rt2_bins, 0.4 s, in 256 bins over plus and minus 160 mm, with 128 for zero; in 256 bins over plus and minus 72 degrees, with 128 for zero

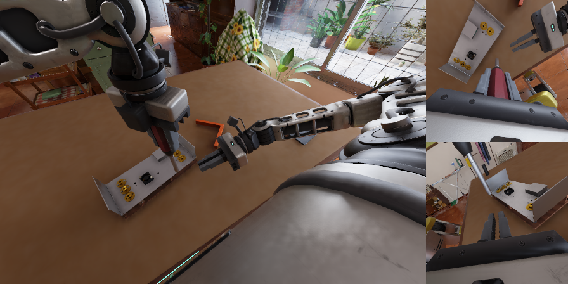R 307 -138 88, 17 94 -28, 96 -23 -18, 9. L 319 -64 231, 0 0 -100, -81 -58 0, 28. Base. Head -33 50. Camera 105 -42 460, 54 -35 -77, -55 -84 0

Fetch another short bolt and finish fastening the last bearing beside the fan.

0 131 72 126 114 184 101 229 148 190 117 128 128 128 255 128 128 128 128 128
